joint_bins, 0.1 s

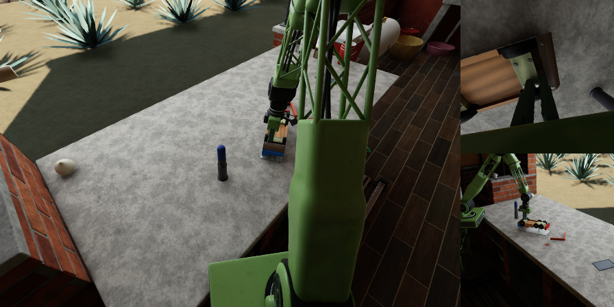R joints 9 34 126 5 26 101, 652 -89 89, -11 6 -99, -90 41 12, 12. Torso joints 580. Base. Head -8 48. Camera 18 184 740, 66 -9 -74, -14 -99 0

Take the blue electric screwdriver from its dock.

128 128 128 128 128 128 28 128 128 128 128 128 128
